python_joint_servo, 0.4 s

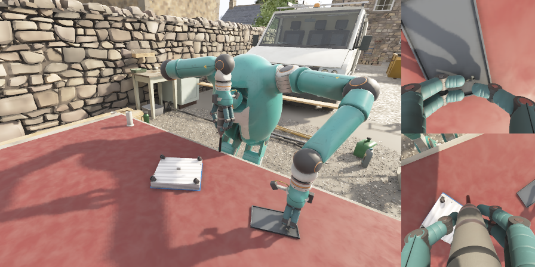R joints 110 22 -65 89 92 -98 17, 406 102 996, 2 2 -100, 27 96 2, 24, tips 0 -21 145, 12 21 146, -12 20 146. L joints 87 81 -99 87 -81 56 -154, 478 437 771, -1 0 -100, -100 -7 1, 10, tips 0 14 130, 12 -13 130, -12 -13 130. Torso joints 447. Base. Camera 1048 486 1312, -72 -55 -43, -61 79 2
right.servo_j([1.913, 0.375, -1.128, 1.561, 1.604, -1.713, 0.300])
right.gripper.move(0.024)
right.move_thumb(0.000, -0.021, 0.145)
right.move_index(0.012, 0.021, 0.146)
right.move_middle(-0.012, 0.020, 0.146)
left.servo_j([1.518, 1.410, -1.732, 1.523, -1.408, 0.982, -2.681])
left.gripper.move(0.010)
left.move_thumb(0.000, 0.014, 0.130)
left.move_index(0.012, -0.013, 0.130)
left.move_middle(-0.012, -0.013, 0.130)
torso.move(0.447)
base.move(0.000, 0.000, 0.000)

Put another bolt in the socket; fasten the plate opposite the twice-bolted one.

right.servo_j([1.914, 0.375, -1.127, 1.560, 1.606, -1.714, 0.299])
right.gripper.move(0.009)
right.move_thumb(0.000, 0.000, 0.136)
right.move_index(0.012, 0.000, 0.138)
right.move_middle(-0.012, 0.007, 0.141)
left.servo_j([1.499, 1.393, -1.733, 1.505, -1.411, 0.964, -2.684])
left.move_index(0.012, -0.012, 0.131)
left.move_middle(-0.012, -0.012, 0.131)
